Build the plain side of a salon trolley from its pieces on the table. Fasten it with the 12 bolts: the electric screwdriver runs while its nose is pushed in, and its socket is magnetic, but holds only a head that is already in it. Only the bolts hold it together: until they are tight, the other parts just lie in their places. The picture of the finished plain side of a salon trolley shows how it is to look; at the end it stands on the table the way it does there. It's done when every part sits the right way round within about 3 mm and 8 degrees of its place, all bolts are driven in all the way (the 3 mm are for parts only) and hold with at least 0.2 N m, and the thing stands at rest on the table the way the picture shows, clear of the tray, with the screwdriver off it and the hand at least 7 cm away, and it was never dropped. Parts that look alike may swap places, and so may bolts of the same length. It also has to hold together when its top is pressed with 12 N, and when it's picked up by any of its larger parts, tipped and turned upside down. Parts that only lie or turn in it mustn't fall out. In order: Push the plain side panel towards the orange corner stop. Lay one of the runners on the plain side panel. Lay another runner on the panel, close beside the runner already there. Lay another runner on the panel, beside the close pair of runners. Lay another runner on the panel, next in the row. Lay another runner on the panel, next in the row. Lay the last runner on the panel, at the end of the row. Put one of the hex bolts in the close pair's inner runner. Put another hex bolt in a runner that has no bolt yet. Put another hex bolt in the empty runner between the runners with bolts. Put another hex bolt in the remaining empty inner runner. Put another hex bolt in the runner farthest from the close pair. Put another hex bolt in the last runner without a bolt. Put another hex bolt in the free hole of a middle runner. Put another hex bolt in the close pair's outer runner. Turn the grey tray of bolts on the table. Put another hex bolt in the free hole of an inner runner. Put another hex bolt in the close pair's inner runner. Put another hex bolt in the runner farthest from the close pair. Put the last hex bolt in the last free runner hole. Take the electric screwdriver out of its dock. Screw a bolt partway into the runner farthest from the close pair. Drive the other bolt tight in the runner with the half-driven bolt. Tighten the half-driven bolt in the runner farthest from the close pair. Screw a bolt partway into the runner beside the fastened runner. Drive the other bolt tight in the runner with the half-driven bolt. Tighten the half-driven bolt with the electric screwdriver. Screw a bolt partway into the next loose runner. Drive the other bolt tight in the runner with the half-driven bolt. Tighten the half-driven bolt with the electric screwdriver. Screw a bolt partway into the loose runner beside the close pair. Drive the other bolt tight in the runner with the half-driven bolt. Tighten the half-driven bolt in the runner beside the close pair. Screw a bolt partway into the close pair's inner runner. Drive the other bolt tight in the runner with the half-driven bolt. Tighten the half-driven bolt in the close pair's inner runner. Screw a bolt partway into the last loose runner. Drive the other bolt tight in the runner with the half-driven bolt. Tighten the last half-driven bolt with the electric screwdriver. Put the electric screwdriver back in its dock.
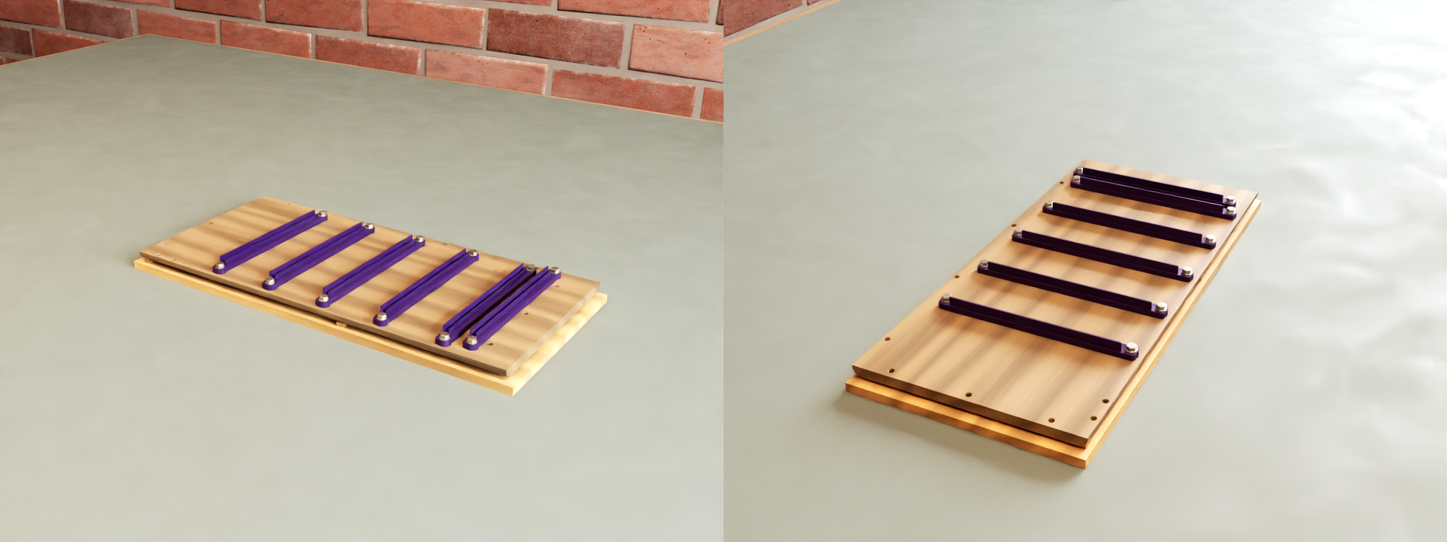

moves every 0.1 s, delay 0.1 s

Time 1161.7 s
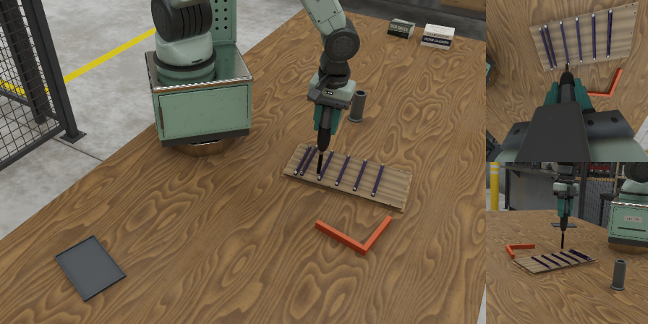C539 R548657470500600502590500457030e497534473

R502504499
R501504500
R500504500
R500504500
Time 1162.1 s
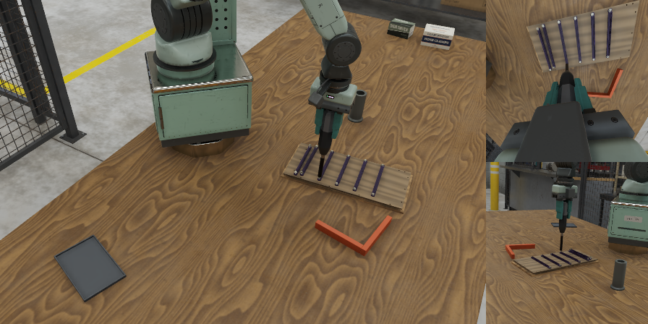C539 R549659470501600502590500457030e498535472

R500505500
R500505500
hold
hold
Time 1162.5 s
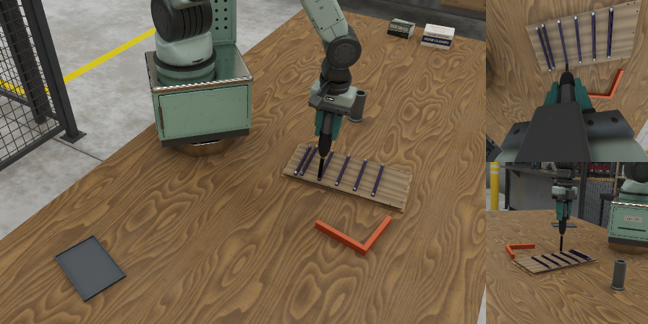C539 R549660470500600502590501457030e499536472

R500503500
R500504500
hold
hold
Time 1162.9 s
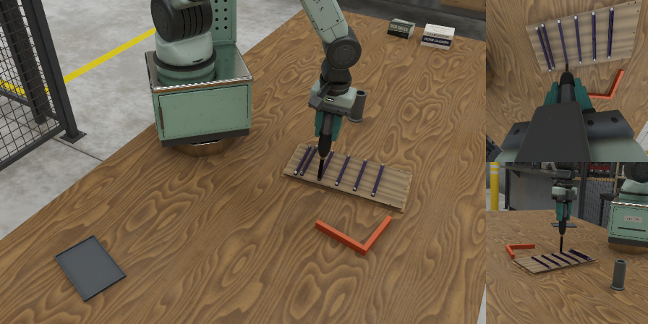C539 R549660470500600502590501457030e499536472

R499503500
R499504500
hold
hold
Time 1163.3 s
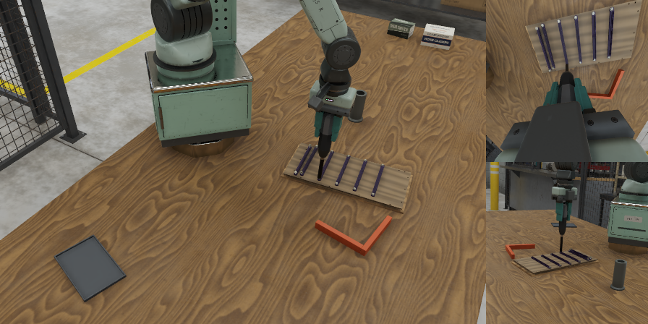C539 R548660470501600502590500457030e499536471

R500503500
R500504500
hold
hold
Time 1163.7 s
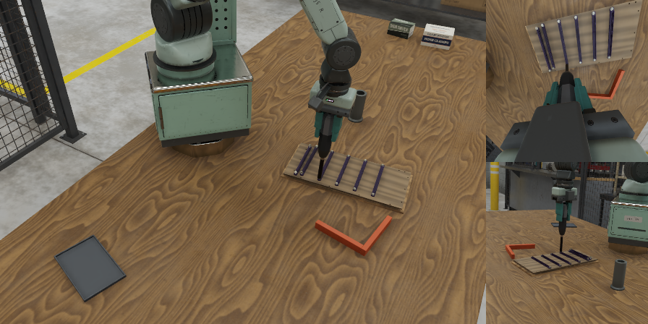C539 R549661470500600502590501457030e500536471

hold
R500504500
hold
hold
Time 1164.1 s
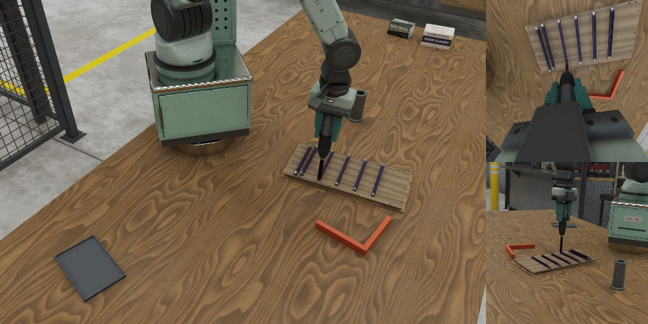C539 R549661470500600502590501457030e500537471

hold
hold
R499504500
hold
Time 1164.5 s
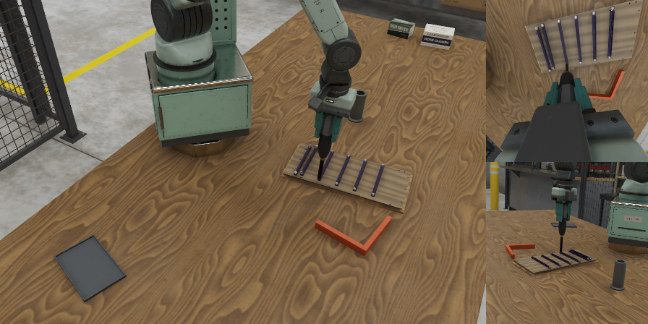C539 R549661470500600502590501457030e500537471

hold
hold
R500504500
hold
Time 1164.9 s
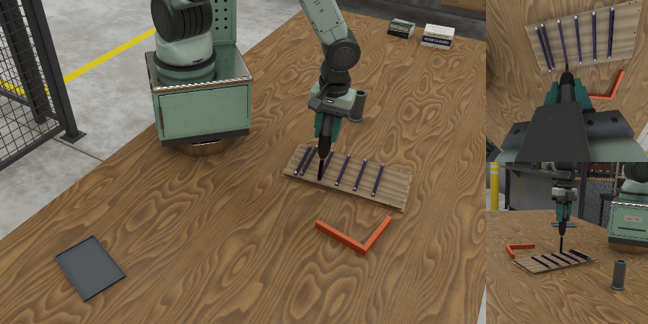C539 R549661469500600502590501457030e500537471

hold
hold
hold
hold
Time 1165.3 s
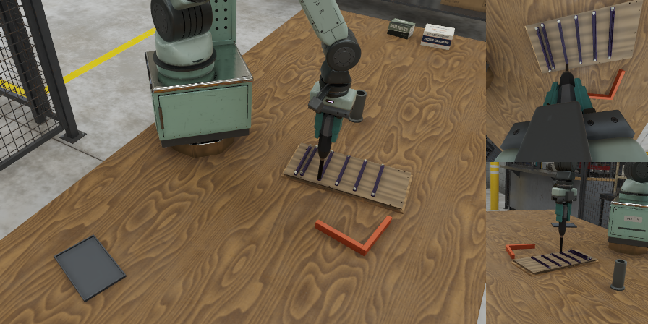C539 R549661469500600502590501457030e500537471

hold
hold
hold
hold
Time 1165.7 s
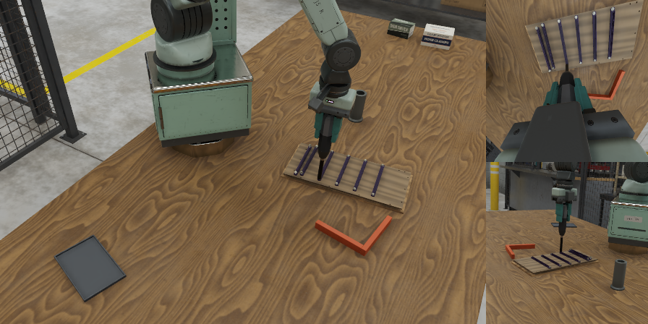C539 R549661470500600502591501458030e500537471

hold
hold
hold
hold
R500504500
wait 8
R503504496503500502500
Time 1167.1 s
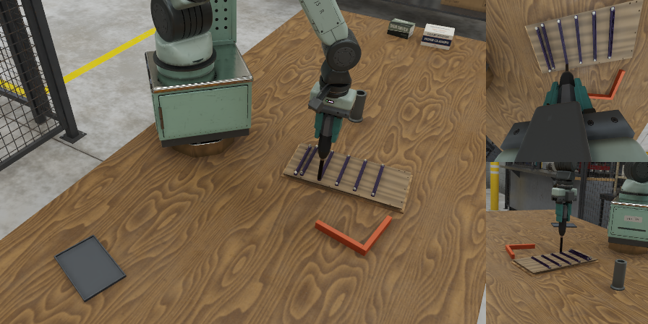C539 R549661470500600502590501457030e500537471

R508503492507500506500
R512503487510500510500
R514505485512500511500
R515507483513501512500
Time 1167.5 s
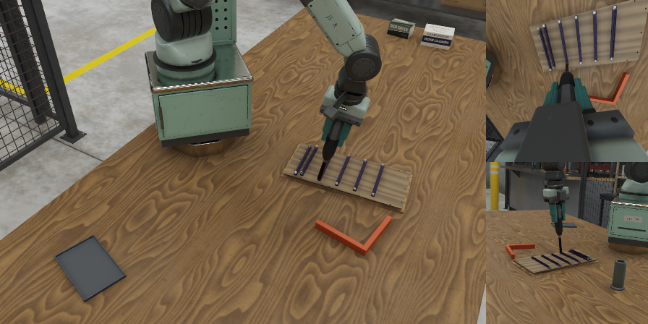C539 R553661464486597517589520459030e503548460

R515508484513500512500
R512507488510500509500
R507506492506500505500
R503503496503500502500
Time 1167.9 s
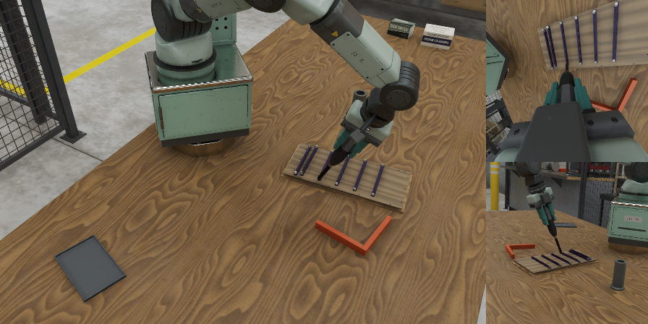C539 R558663459473591532585538463030e509561454

hold
R500499500
R500496500
R498491502498500498500
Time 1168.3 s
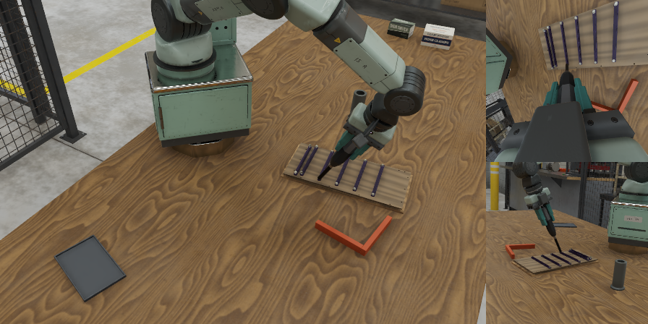C539 R559663459472590533584540464030e510563453

R495488506495500495500
R489488509493500491500
R481490512491501488500
R475492514491501487500
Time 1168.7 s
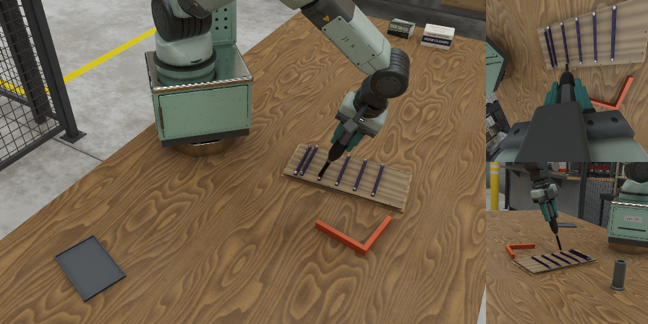C539 R555659462481595525588528461030e505554456

R470492516491501486500
R468494517491501486500
R467497517491501486500
R469499516491501486500
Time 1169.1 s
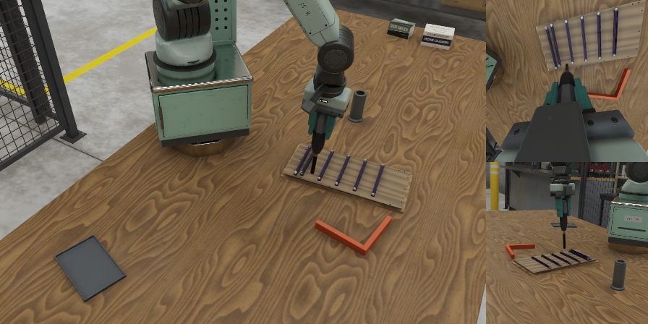C539 R542657469503599511590502457030e491537465

R473500515491500486500
R484499511494500490500
R493499506
hold
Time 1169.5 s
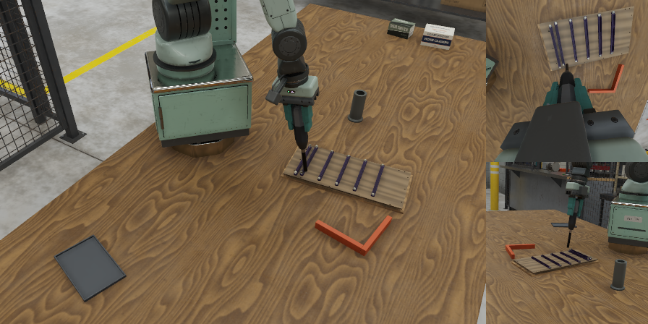C539 R533657474520598500589482457030e486526480

hold
hold
hold
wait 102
R499500500501500501500
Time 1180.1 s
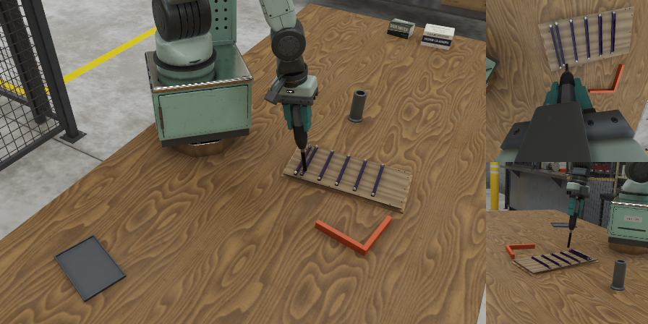C539 R533657474520598500589482457030e487526480

hold
R499501499501500501500
R500501500501500501500
R500500500501500501500
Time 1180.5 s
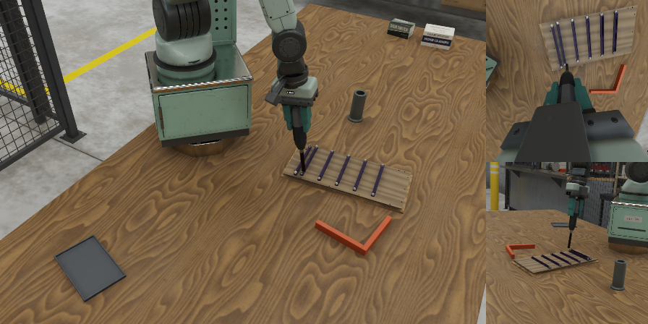C539 R532658474518598502589485457030e486527478

R499500500501500501500
R499500499501500501500
R499500499501500501500
R499501500
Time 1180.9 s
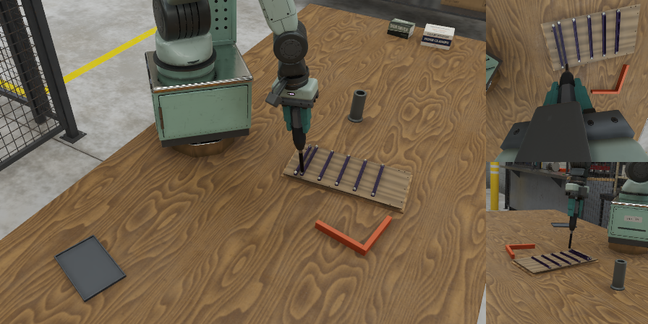C539 R532658474516599503589487457030e485527476

R500501500500500501500
R500501500
R500501500
R500501501
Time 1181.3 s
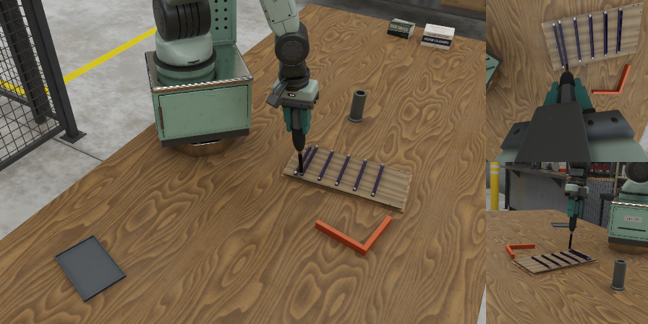C539 R532659474515599504589488457030e486528476

R504500501500500503500
R508500501499500506500
R509500501499500506500
R509501500499500506500
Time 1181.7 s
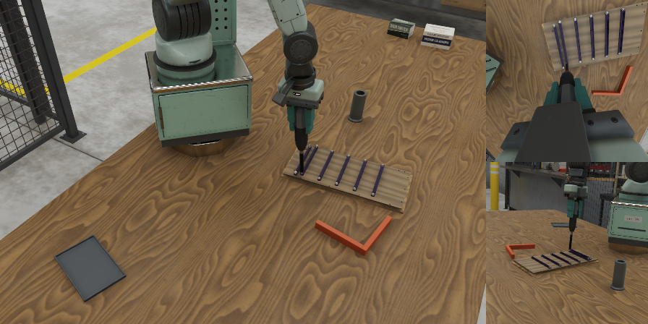C539 R535659474509600503590493457030e490529476

R509501500499500506500
R508501501498500506500
hold
R502501500499500501500
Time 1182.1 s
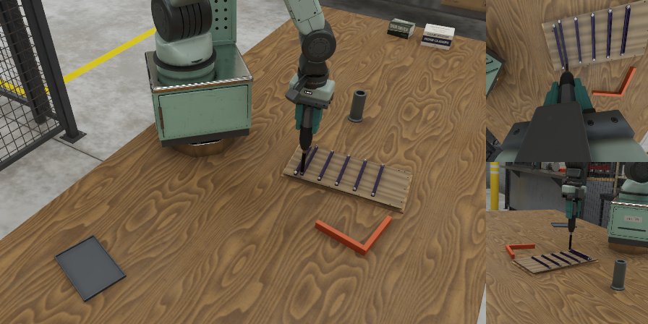C539 R538659475501600502590500457030e494530476

hold
hold
R500501499e499502495
hold
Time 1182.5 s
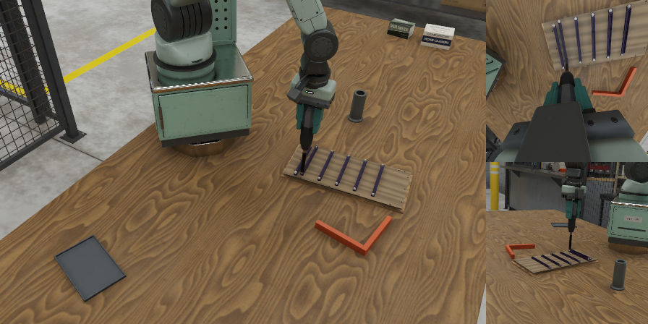C539 R538659475501600502590501457030e494531476

hold
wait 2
R500501499
R500501498
hold
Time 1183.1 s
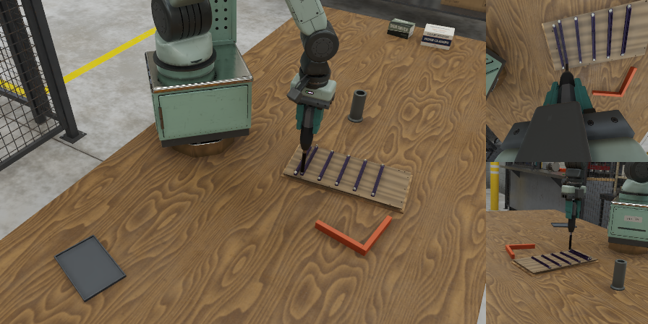C539 R538659475501600503590501457030e493531475

R500502498
hold
R500503499
R500503500
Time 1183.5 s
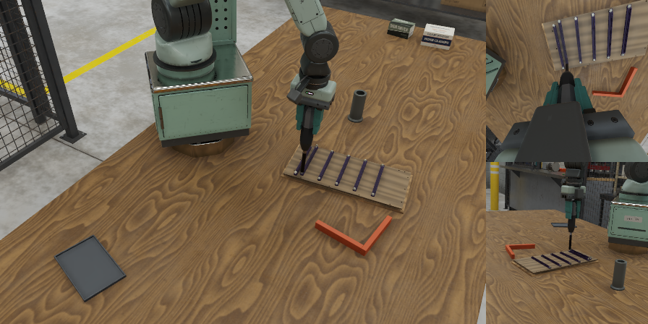C539 R538659475501600503590501457030e493531474

R500503500
hold
hold
R500503500
hold
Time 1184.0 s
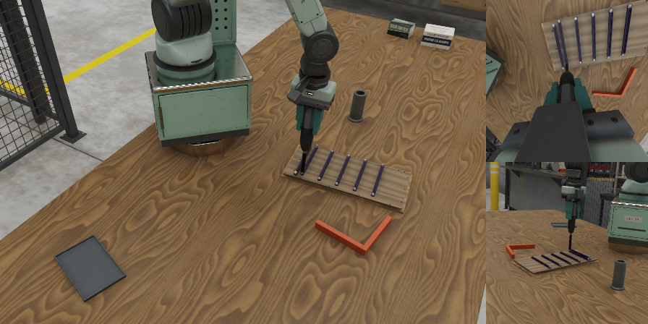C539 R538659475501600503590501457030e494531475

hold
hold
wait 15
R500502499
R500501499
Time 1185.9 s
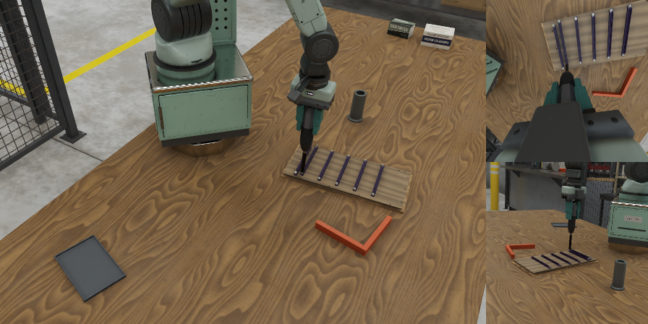C539 R538659475501600502590500457030e494531475

R500500499
hold
hold
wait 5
R500500500
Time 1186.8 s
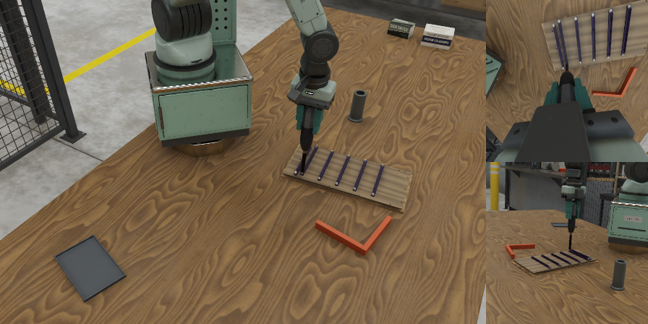C539 R538659475501600503590501457030e494531475

R500498500
R500498499
R500498499
R500497500
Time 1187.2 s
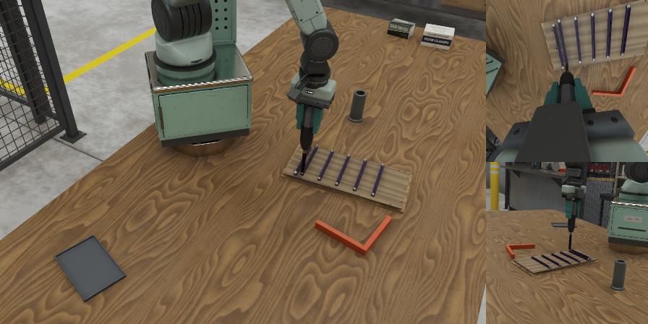C539 R538658475501600502590500457030e493531475

hold
hold
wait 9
R500498500
R499496500500501500500
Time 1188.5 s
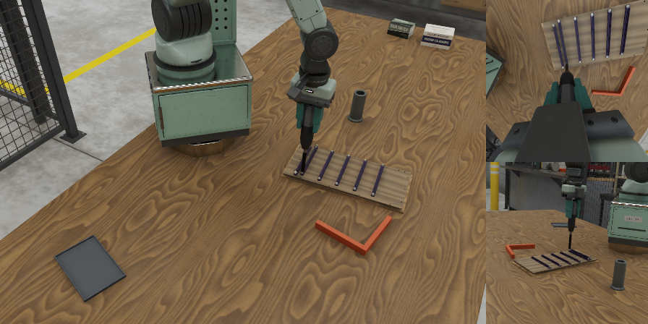C539 R538658475501600502590500457030e493530476

R498496499500504499500
R497497498501507497500
R494498497501512495500
R493499497501515494500
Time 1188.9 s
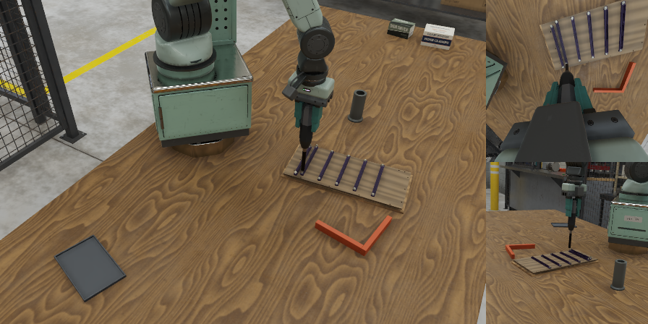C539 R537657474504600503587498450030e491529476

R493499496501516493500
R493499496501516493500
R493499497502516493500
R493499498502515494500
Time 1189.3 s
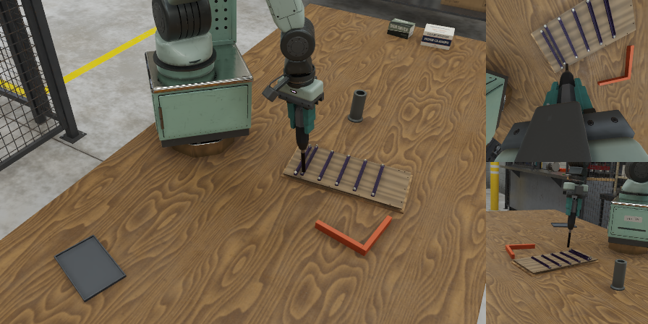C539 R534657473515599502572490431030e487527478

R494500499501513495500
R496500500500509497500
R498499501500504498500
hold
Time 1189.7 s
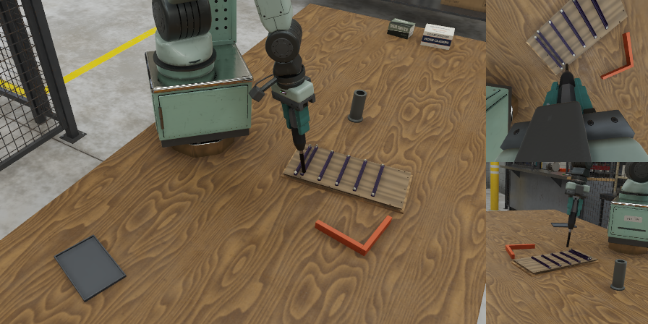C539 R532657472522598500559487420030e486525480

hold
hold
R500500500
hold
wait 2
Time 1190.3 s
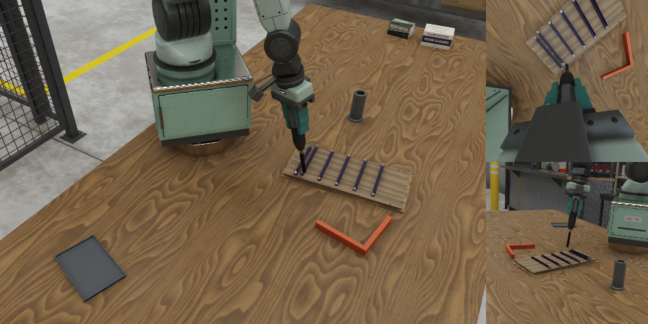C539 R532657473522598500559487420030e486525480

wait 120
R502499504497500502500
R505498508494501504500
R498498497490508507500
R490499485487515509500
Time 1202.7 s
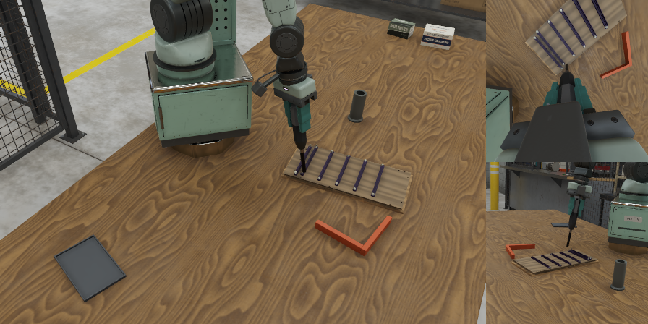C539 R533657474518598494558484420030e491524486

R504499505488506507500
R523499535490492506500
R521499535494490504500
R509500516
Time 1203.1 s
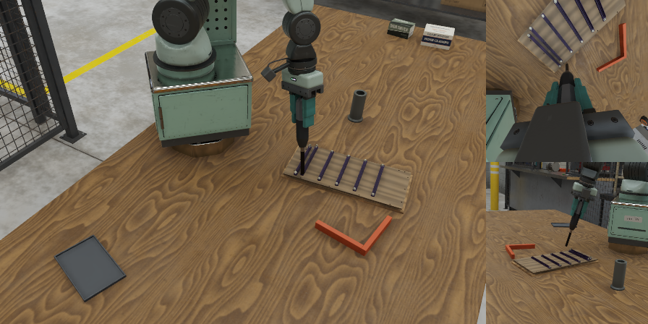C539 R537657480508597478558477422030e505524508

hold
hold
hold
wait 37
R499499501
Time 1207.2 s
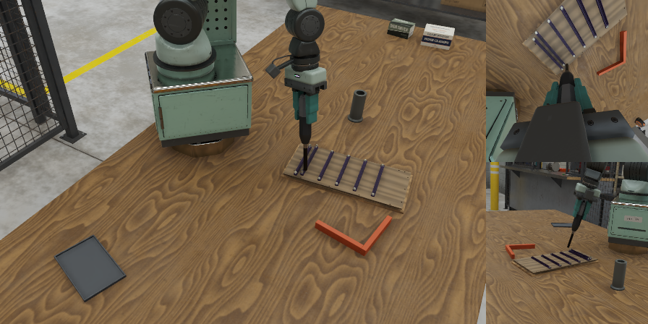C539 R537657482508597478559477423030e506525512

R499500501
R499500501
R499501501501500501500
R499501501
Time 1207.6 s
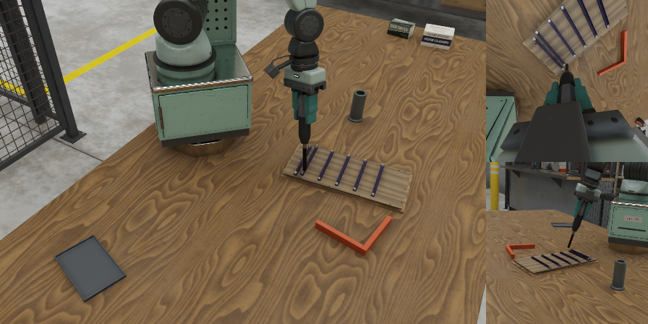C539 R537657482508597478559477423030e506525513

R499500501
R499500502
R499500502
R499500501501500501500
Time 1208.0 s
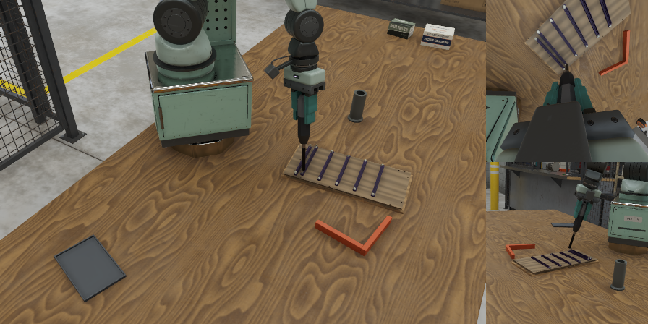C539 R536658483507597479559479422030e507525512

R499501501
hold
R499502500
R500502500
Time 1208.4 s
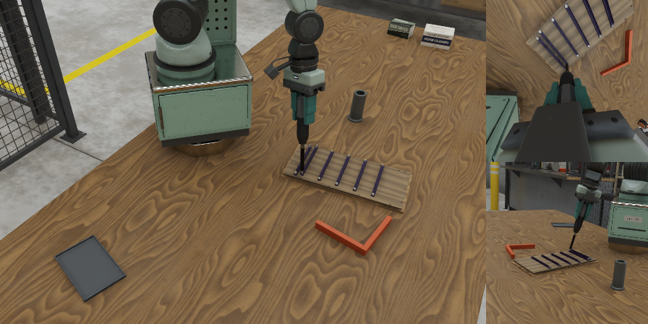C539 R536659483507598480559480422030e507525511

R500502498501500500500
R501499494504500501500
R502499490507500502500
R502499489507500502500
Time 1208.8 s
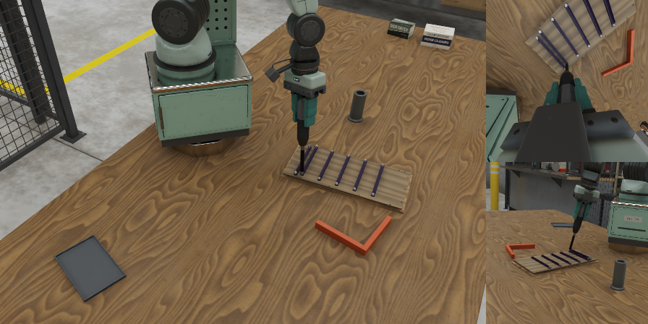C539 R536659481506598483560483421030e507526507

R502500490507500502500
R502500491507500502500
R501500492508500502500
R501501491508500502500
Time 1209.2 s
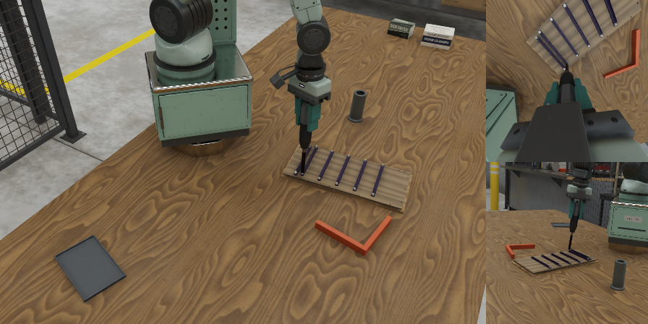C539 R538659477503600494560493420030e502526493

R501501493506500501500
hold
hold
hold
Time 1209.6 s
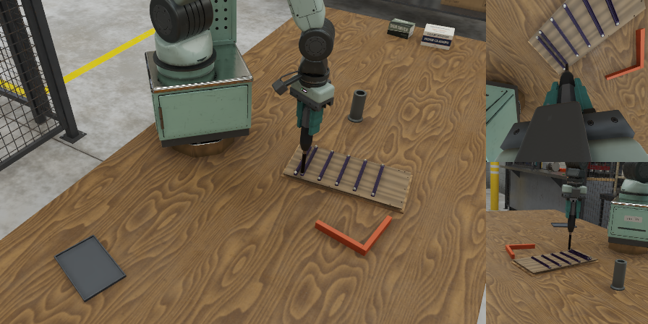C539 R538659474502600500560499420030e499528485

R500501501501500500500
hold
hold
Re497503491
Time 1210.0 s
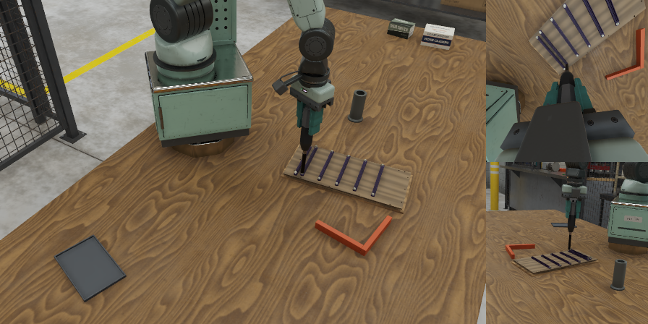C539 R538658474502600501560499420030e499528485

hold
hold
hold
R500499501
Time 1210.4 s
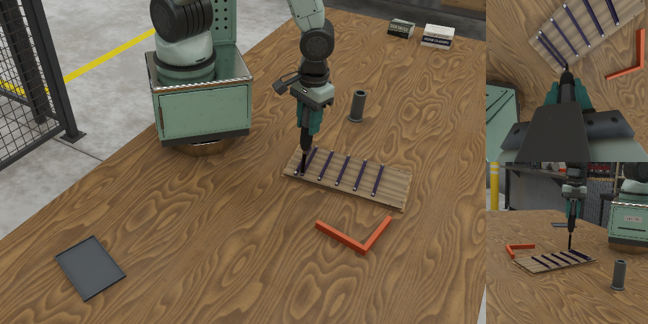C539 R538658474502600501560499420030e498529483

R500498501
R500496500
hold
R500497500
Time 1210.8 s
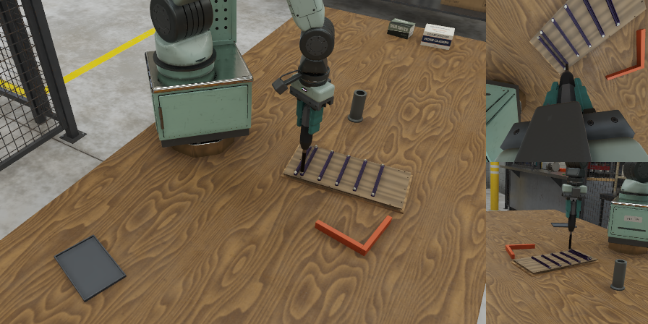C539 R538658475502600501560500420030e497528483

hold
R500499500
hold
hold
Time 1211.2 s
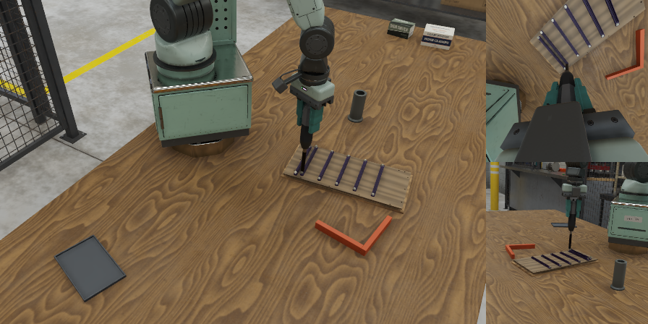C539 R538657475502600501560500420030e497528483

hold
hold
hold
hold
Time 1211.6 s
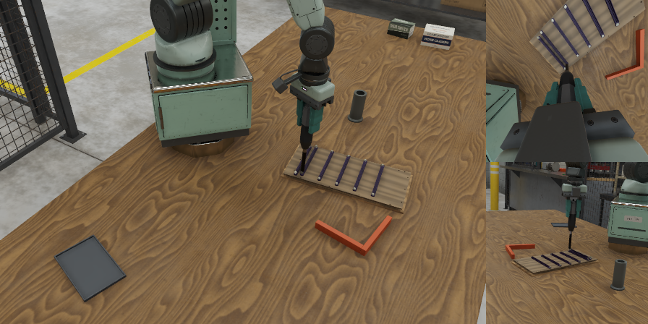C539 R538657475502600501560500420030e497528483

hold
hold
R500498500
R500497500
